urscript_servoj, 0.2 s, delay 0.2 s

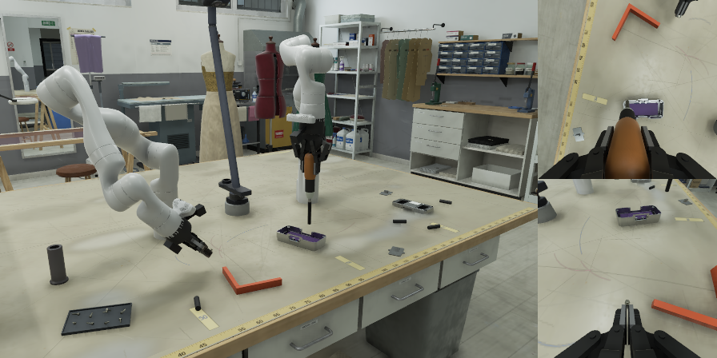R joints -62 56 -43 112 -3 48 124, 383 -347 66, -7 69 -72, 100 10 0, 1. L joints 57 34 31 66 -17 84 -135, 466 -21 291, 0 -1 -100, -96 -28 1, 36. Camera 1424 -866 599, -78 56 -27, 58 81 0
servoj([-1.0853, 0.9715, -0.7522, 1.9585, -0.0449, 0.8305, 2.1597]) # right
rq_move(251) # right
servoj([0.9865, 0.5883, 0.5370, 1.1603, -0.2986, 1.4649, -2.3495]) # left
rq_move(148) # left

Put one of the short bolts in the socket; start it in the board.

servoj([-1.0209, 1.1658, -0.8102, 2.0133, -0.1122, 0.7919, 2.2273]) # right
rq_move(255) # right
servoj([1.1092, 0.5478, 0.4926, 1.2092, -0.2551, 1.4403, -2.3317]) # left
rq_move(195) # left
